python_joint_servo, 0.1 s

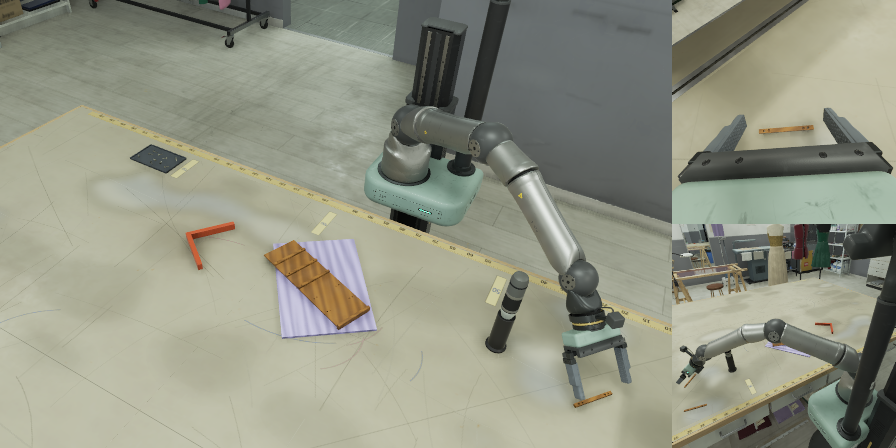R joints -50 61 5 55 -18 19 16, 568 661 57, 46 53 -71, 75 -66 0, 110. Torso joints 405. Base. Camera 1443 446 1030, -69 -33 -65, -47 88 5
arm.servo_j([-0.868, 1.071, 0.087, 0.968, -0.310, 0.335, 0.285])
arm.gripper.move(0.110)
torso.move(0.405)
base.move(0.000, 0.000, 0.000)

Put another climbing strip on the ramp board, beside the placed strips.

arm.servo_j([-0.874, 1.097, 0.073, 0.982, -0.313, 0.290, 0.294])
